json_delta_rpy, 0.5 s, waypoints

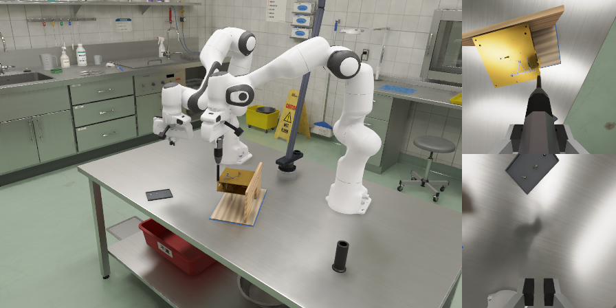R 443 -372 200, 0 0 -100, 34 -94 0, 10. L 484 -30 306, 0 0 -100, 97 26 0, 33. Camera 1508 967 858, -68 -62 -39, -68 73 3

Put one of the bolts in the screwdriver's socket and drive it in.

{"right": {"rotation": {"roll": 0.0, "pitch": 0.1, "yaw": 0.0}}, "left": {"position": {"x": -1.1, "y": 0.7, "z": -6.0}, "rotation": {"roll": 0.4, "pitch": 0.4, "yaw": 0.0}, "grip": 0.00}}
